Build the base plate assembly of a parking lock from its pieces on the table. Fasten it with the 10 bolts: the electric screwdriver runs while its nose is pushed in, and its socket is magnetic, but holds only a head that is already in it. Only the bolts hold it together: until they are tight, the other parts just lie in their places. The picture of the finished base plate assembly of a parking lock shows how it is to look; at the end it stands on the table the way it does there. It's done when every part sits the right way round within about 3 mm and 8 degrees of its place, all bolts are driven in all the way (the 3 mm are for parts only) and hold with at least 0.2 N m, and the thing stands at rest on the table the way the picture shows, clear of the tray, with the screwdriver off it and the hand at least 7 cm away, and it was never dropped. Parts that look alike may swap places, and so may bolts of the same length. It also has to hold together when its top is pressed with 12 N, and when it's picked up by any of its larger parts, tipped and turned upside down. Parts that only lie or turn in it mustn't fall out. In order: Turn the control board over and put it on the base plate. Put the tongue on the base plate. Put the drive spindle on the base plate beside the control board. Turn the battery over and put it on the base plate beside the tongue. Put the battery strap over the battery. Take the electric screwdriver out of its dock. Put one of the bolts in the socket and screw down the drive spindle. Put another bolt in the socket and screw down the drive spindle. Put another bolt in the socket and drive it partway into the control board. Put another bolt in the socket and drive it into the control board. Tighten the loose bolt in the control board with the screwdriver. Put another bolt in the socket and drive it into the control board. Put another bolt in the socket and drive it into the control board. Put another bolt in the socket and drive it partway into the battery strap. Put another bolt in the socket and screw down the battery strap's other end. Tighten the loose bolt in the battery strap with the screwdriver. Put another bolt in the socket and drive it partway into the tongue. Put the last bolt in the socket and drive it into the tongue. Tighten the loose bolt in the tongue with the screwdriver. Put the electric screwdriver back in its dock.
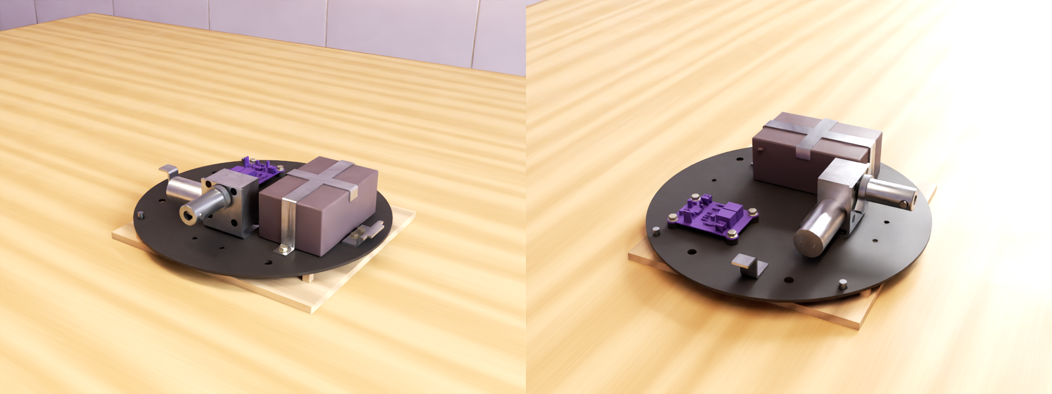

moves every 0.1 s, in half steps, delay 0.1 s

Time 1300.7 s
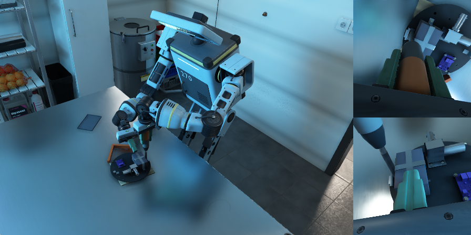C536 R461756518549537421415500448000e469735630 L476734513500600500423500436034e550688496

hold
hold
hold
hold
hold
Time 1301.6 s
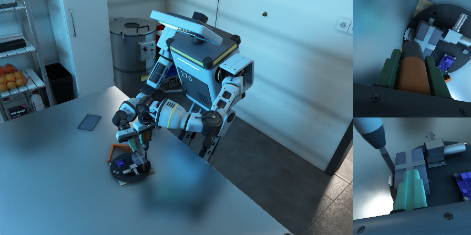C536 R461756518549537421415500448000e469735630 L476734513500600500423500436034e550688496

hold
hold
hold
hold
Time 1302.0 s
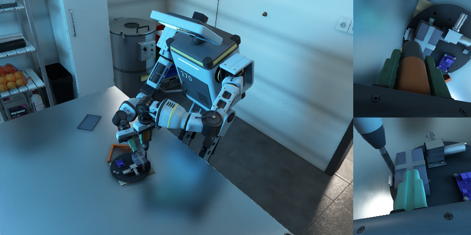C536 R461756518549537421415500448000e469735630 L476734513500600500423500436034e550688496

hold
hold
hold
hold
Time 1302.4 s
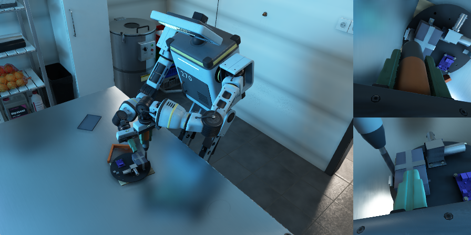C536 R461756518549537421415500448000e469735630 L476734513500600500423500436034e550688496

hold
hold
hold
hold
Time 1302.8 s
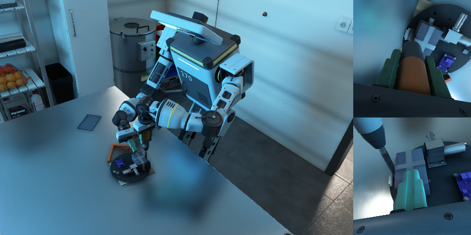C536 R461756518549537421415500448000e469735630 L476734513500600500423500436034e550688496

hold
hold
hold
R503500500500502500520
R510500500497504500500
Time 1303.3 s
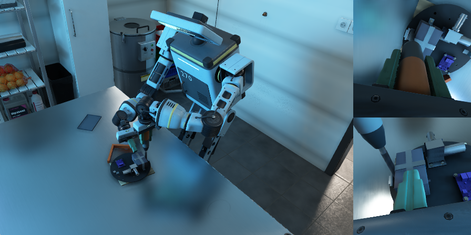C536 R461756518549537421415500448000e469735630 L476734513500600500423500436034e550688496

R520498503495504496500
R530494500491506494500
R536494501490510493500
R537494502491510494500
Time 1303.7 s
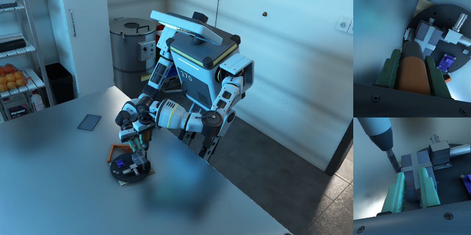C536 R465755518546533418413500451020e473738633 L476734513500600500423500436034e550688496

R531494502491508494500
R524496499492506496500
R516498498495504496500
R507498500
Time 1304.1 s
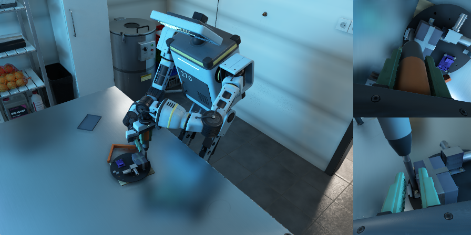C536 R472754518542526413410500456020e480742636 L476734513500600500423500436034e550688496

hold
hold
hold
hold
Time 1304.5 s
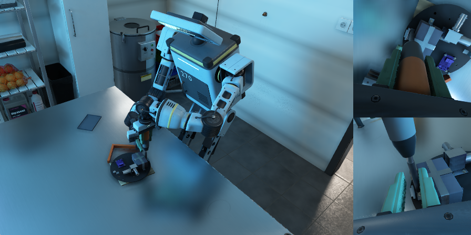C536 R473754518542525412410500457020e481743637 L476734513500600500423500436034e550688496

hold
hold
hold
hold
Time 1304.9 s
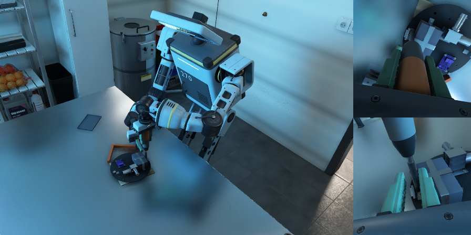C536 R473754518542525413410500457020e481743637 L476734513500600500423500436034e550688496

hold
hold
hold
hold
hold
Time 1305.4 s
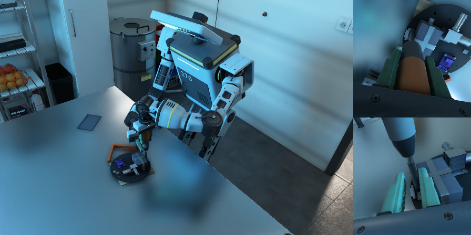C536 R473754518542525413410500457020e481743637 L476734513500600500423500436034e550688496

hold
hold
hold
hold
hold
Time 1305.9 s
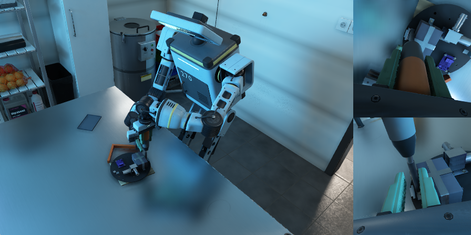C536 R473754518542525413410500457020e481743637 L476734513500600500423500436034e550688496

hold
hold
hold
hold
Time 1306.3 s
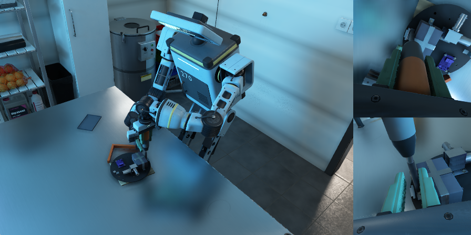C536 R473754518542525413410500457020e481743637 L476734513500600500423500436034e550688496

hold
hold
hold
hold
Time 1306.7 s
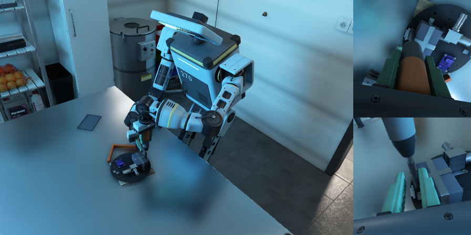C536 R473754518542525413410500457020e481743637 L476734513500600500423500436034e550688496

hold
hold
hold
hold
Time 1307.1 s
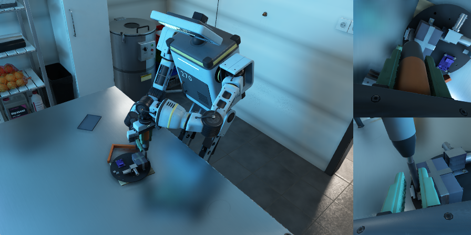C536 R473754518542525413410500457020e481743637 L476734513500600500423500436034e550688496

hold
hold
hold
hold
